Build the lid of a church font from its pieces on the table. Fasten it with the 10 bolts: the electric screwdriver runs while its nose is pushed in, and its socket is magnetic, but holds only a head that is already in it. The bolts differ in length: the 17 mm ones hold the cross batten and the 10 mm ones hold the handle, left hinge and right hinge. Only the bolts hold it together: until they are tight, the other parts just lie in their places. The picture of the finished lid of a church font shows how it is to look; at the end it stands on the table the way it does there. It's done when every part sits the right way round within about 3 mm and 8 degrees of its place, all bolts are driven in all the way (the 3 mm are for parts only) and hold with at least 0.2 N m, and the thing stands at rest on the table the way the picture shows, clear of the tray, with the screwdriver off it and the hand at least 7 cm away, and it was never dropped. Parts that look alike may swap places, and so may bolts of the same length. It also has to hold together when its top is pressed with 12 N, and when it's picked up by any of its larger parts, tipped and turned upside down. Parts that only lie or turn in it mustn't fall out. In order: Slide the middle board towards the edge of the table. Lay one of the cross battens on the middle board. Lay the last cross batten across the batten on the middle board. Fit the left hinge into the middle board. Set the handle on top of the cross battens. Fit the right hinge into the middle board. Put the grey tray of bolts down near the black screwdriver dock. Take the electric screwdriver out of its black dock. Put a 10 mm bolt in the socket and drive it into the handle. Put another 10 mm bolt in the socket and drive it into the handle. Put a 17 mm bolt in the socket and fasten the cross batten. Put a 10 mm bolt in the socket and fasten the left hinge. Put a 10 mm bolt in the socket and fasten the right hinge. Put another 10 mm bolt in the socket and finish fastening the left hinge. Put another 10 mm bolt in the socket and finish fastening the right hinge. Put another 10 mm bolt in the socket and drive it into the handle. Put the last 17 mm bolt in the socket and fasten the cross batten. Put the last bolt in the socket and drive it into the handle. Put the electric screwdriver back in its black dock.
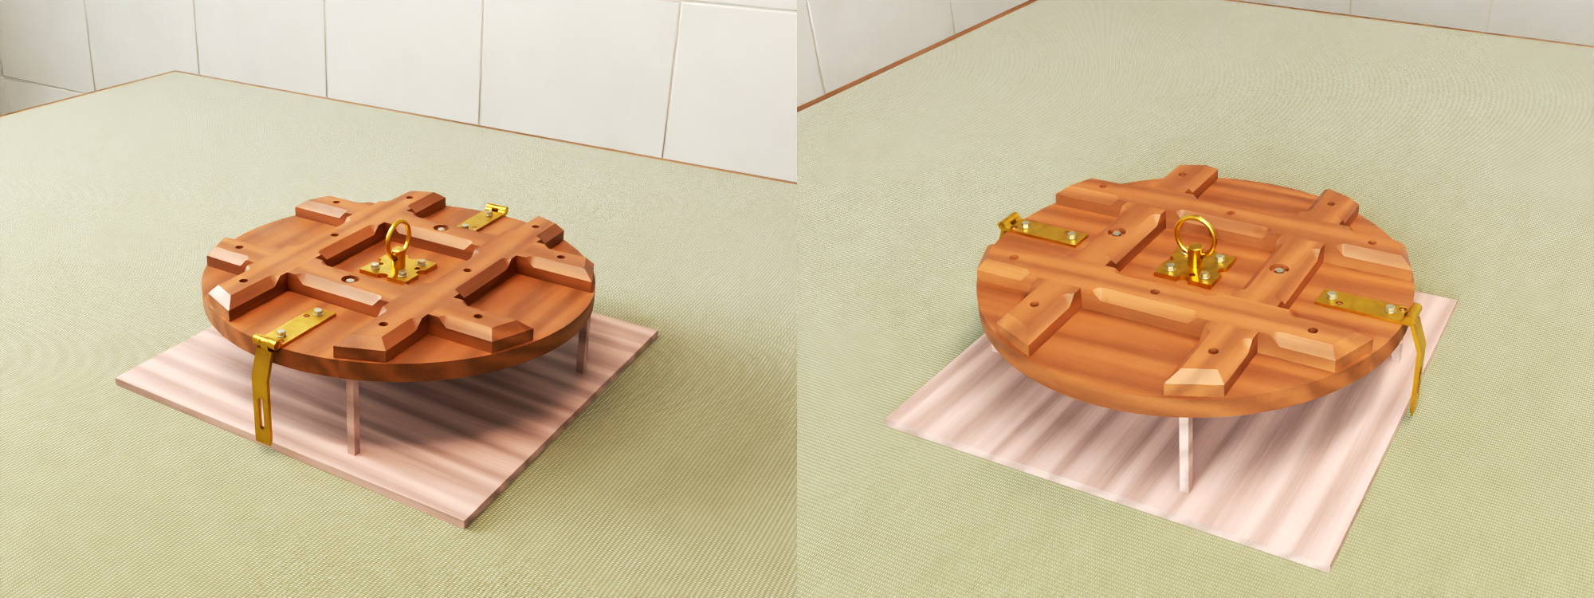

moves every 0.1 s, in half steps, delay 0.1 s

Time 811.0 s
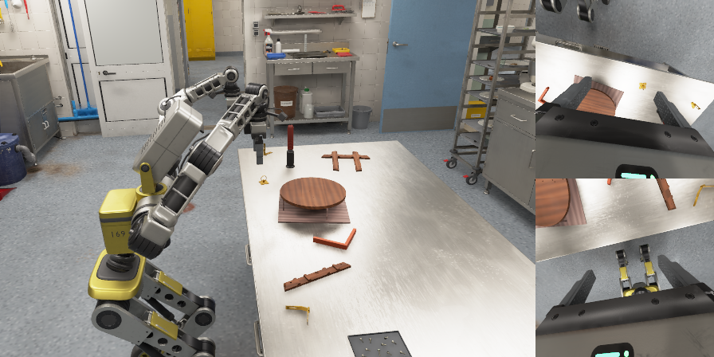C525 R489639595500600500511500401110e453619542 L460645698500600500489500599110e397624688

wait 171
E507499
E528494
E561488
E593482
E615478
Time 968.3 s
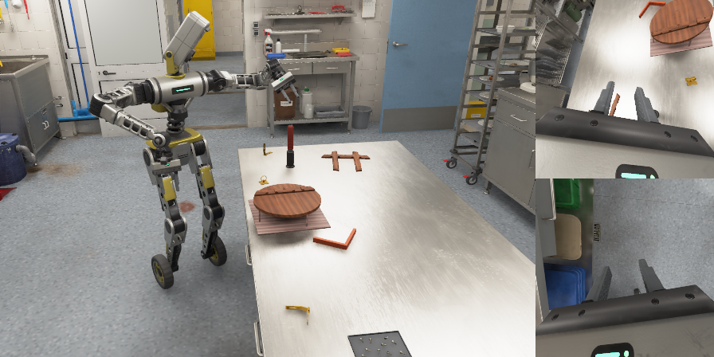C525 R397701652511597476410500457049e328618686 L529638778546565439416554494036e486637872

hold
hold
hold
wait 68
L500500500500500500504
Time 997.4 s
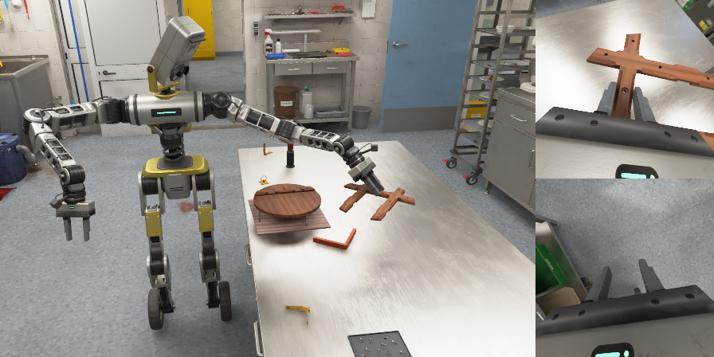C525 R339698559499597474400500505049e294615621 L599680605559570461445501417030e517646680

R558498483500488500500 L536500585498490501500 B500500548
R568498482500488500500 L536502598500488500500 B501500556
R552500490500490500500 L524498576500490500500 B501500556
L506498532 B500500546
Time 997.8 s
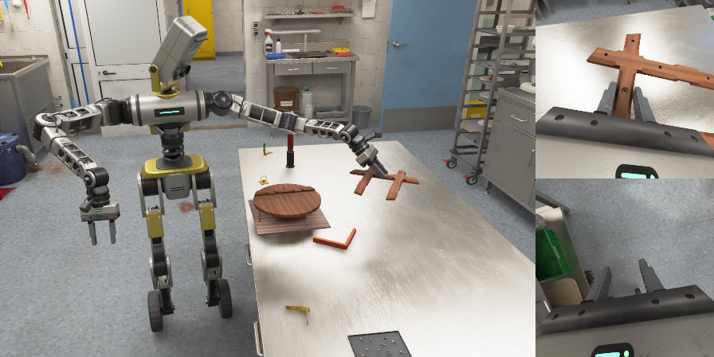C525 R368697552504597475401500485049e312616606 L614680648566570473462501408030e520643707

R484502502498502501500 L494498479500502500500 B500500530
R450502504498510500500 L487498427500508500500
R431502505500512498500e449492519 L482498398500512500500
R438500505502510498500 L482498406500510500500
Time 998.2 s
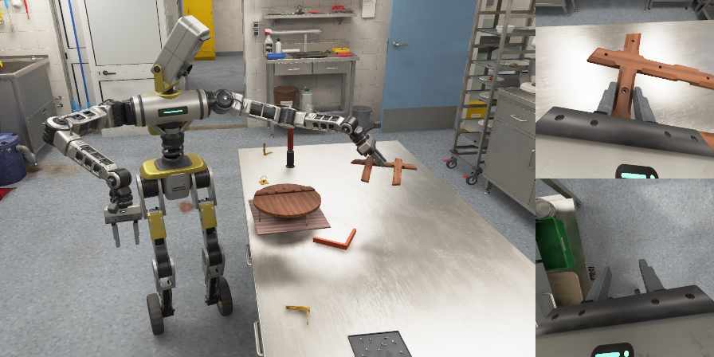C525 R381697551506596474403500477049e321616599 L618679668568570479470500405030e519644718

R464498506500508500500 L488498445500508498500
R486498503 L496498480
hold
L499498496
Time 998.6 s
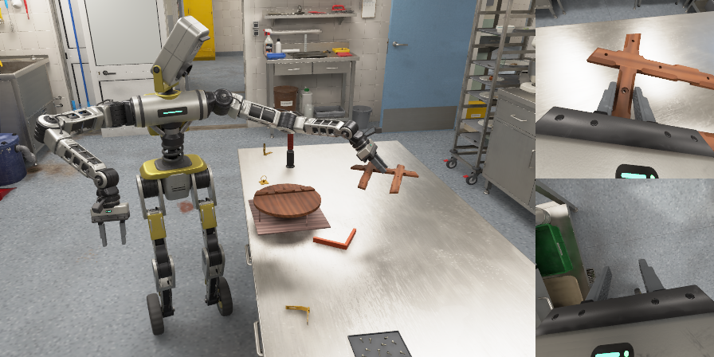C525 R372697551505596474401500483049e314615602 L615679654567570475464501407030e519646709

R498502498 L499498496
hold
hold
hold
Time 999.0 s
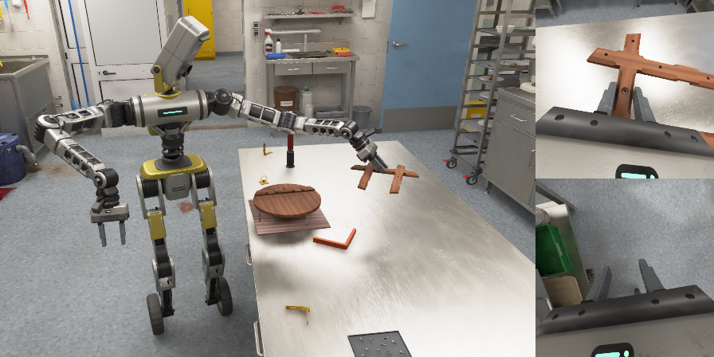C525 R372697551505596474401500483049e314615602 L615679653567570475464501407030e519646708

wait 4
E498510
E495532
E491556
E490566
E492553
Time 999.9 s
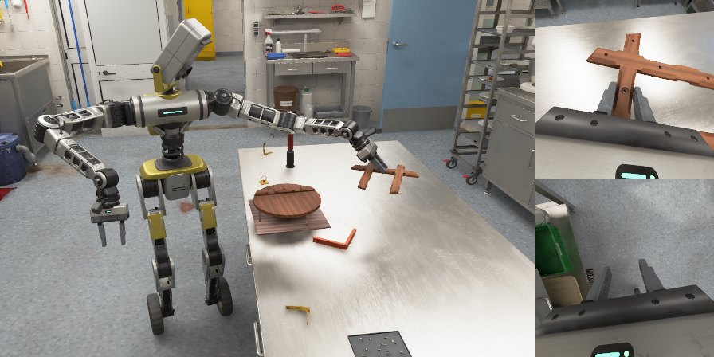C525 R372697551505596474401500483049e314615602 L615679653567570475464501407030e519646708

hold
hold
hold
hold
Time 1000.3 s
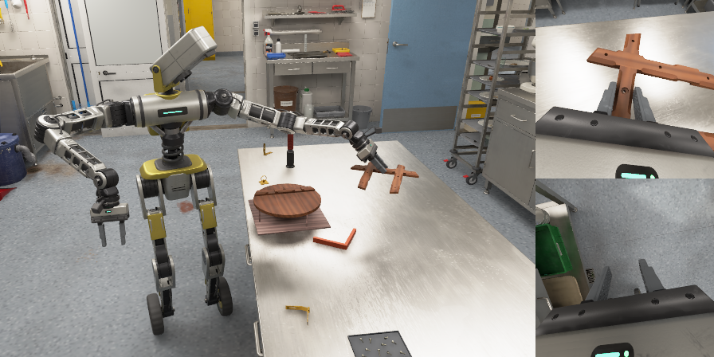C525 R372697551505596474401500483049e314615602 L615679653567570475464501407030e519646708

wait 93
L498500501500502500500
R498506501 L489500499500508500500
R496512501 L478502495500518500500
R496516499 L459508492500532500500
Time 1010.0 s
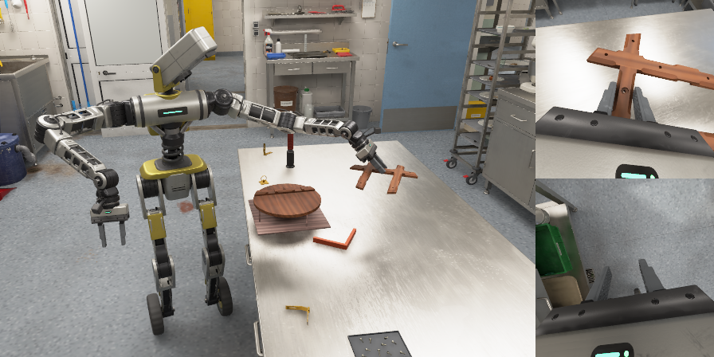C525 R371698551505596474402500483049e314615602 L613679653566570472460501408030e519646710

R498516499 L441510487498546501500
R499510498 L430512485500556500500
L424512485500558500500
R500500500 L421512484498558501500e492488550
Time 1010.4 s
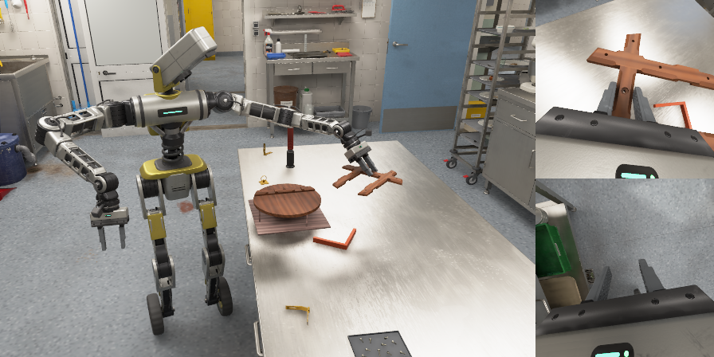C525 R371701551505596474402500483049e314617601 L601682650552570452431502428030e518644724

L422510486498560501500
L422512487500560500500
L422512487500558500500
L422514487500558500500
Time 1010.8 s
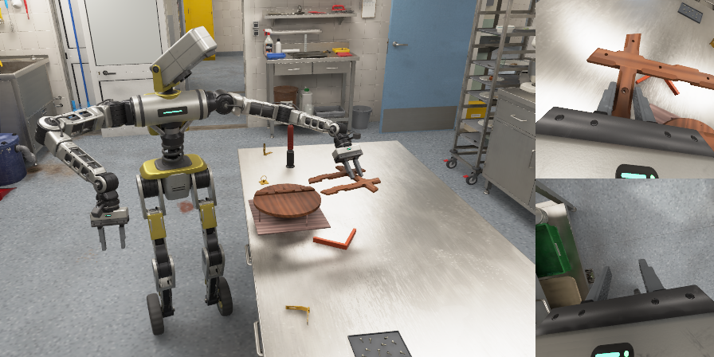C525 R371701551505596474402500483049e314617601 L582685647524570433405502469030e516644733

L423514491501560502500
L424516493501560502500
L422516494498558501500
L418514495498558501500
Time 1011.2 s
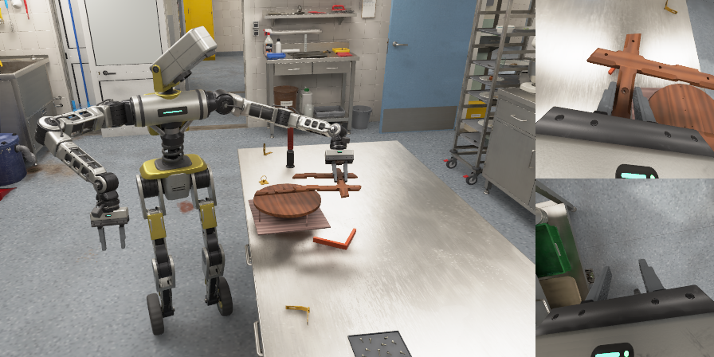C525 R371701551505596474401500483049e314617601 L567688645496570429400502507030e515647732

L418512497501560502500e501518479
L421512498501560502500
L425512499500558500500
L426512501500558500500
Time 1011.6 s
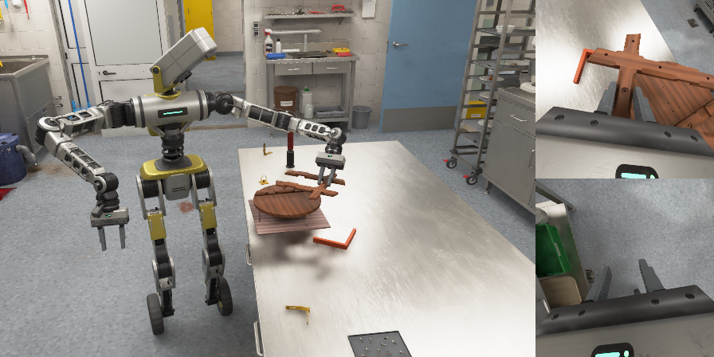C525 R371701551505596474401500483049e314617602 L550691645466570437413502549030e515651728

L424514503501558502500
L426514503502558501500
L426514503502558499500
L428512502500556500500
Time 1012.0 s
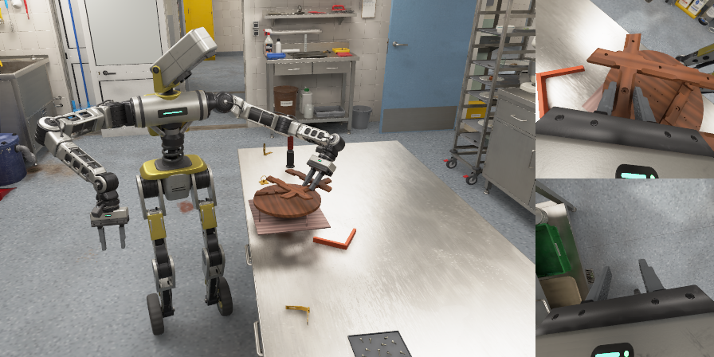C525 R371701551505596474401500483049e314617601 L534694645443571458442501581030e515653721

L431514504500554500500
L443520503500548500500
L454526500501536502500
L473534499501520502500e496506478
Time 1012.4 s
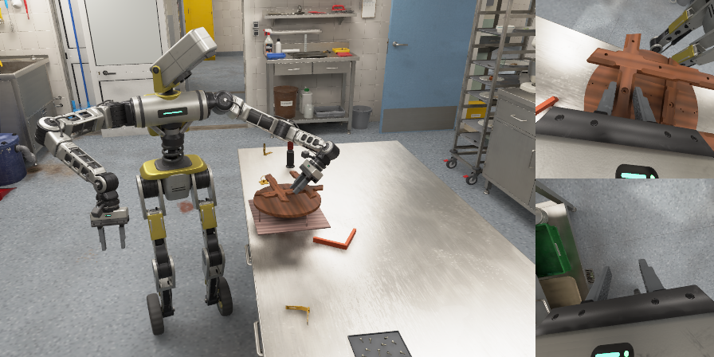C525 R371701551505596474401500483049e314617601 L520698646432571482477502597030e515656714

L489538499502508499500
L498530501
L501520502
L501510502
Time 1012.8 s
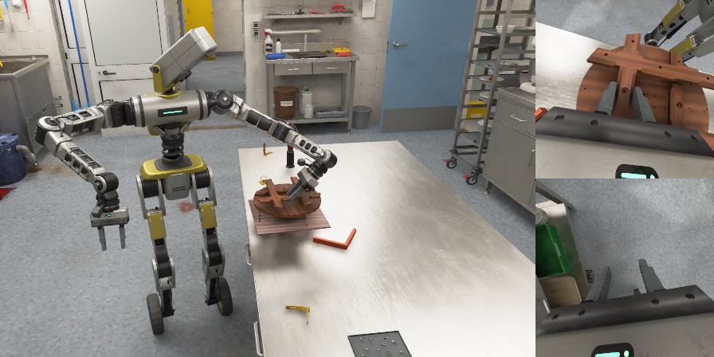C525 R371701551505596474401500483049e314617601 L518705645431571487483501598030e514658711

hold
hold
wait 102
L500498500498500501500
L498498501496500501500
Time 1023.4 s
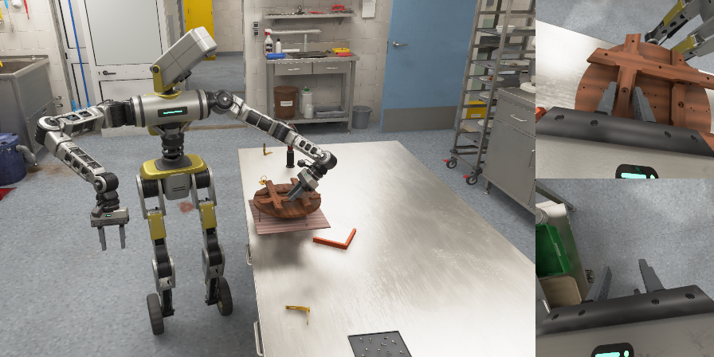C525 R371701551505596474401500483049e314617601 L518706646431571487482501598030e513658711

L498498501496500499500
L498498501496500499500
L499498502494500500500
hold
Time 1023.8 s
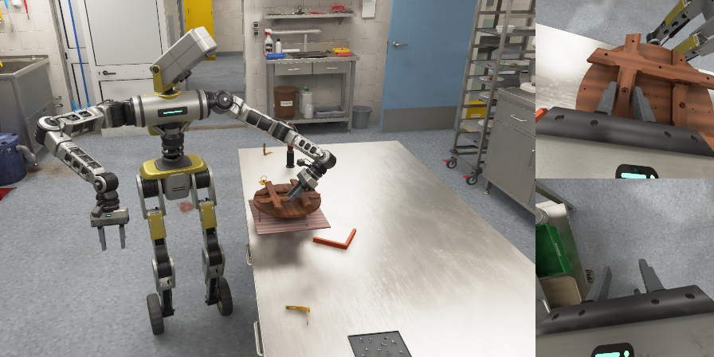C525 R371701551505596474401500483049e314617601 L517706646431571484482505598030e513658712

L501500502
L500502500
L500502500
hold
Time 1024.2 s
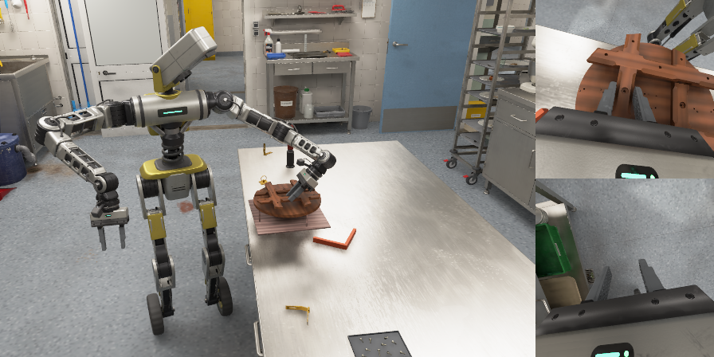C525 R371701551505596474401500483049e314617601 L517706646431570483483506598030e513658713

hold
L502500501
hold
L502500501
L502500501
L504500501
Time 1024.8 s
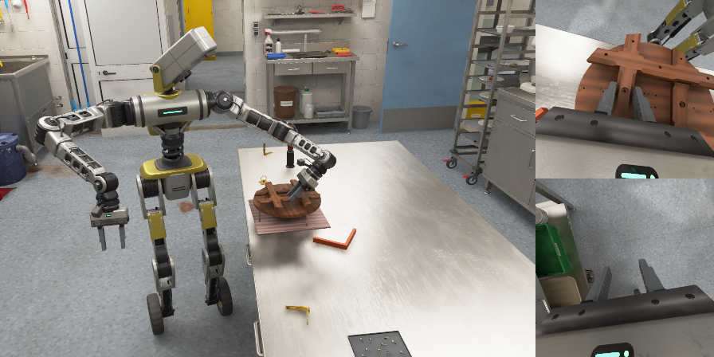C525 R371701551505596474401500483049e314617601 L518706646431570483482506598030e513658713

hold
L502500499
L500502500
hold
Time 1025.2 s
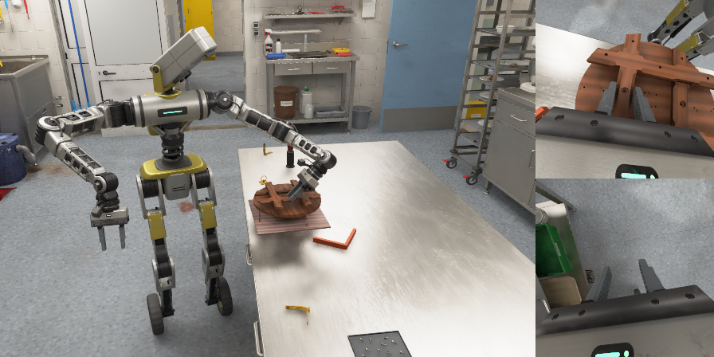C525 R371701551505596474401500483049e314617601 L518706646431570483482506598030e513658713

L498500499
hold
hold
hold
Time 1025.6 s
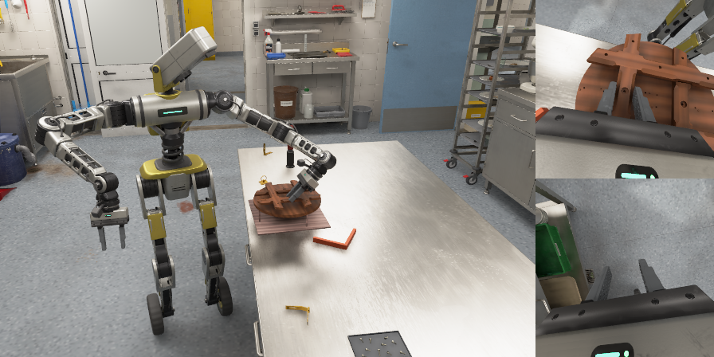C525 R371701551505596474401500483049e314617601 L518706646431570483483506598030e513659713

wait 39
L500502500
hold
L500504500
L502504499
hold
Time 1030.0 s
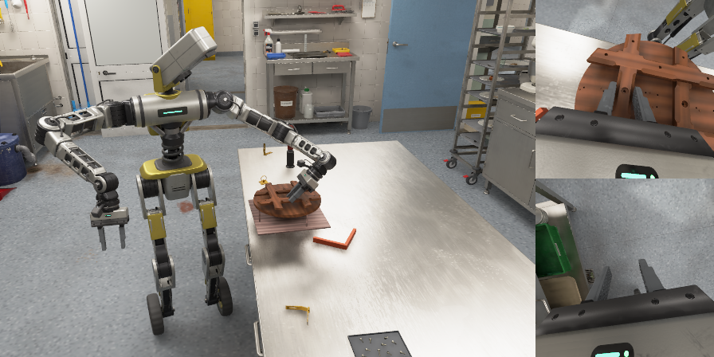C525 R371701551505596474401500483049e314617601 L518707646431570483482506598030e513659712

L501500498
hold
L501500498
L501500498
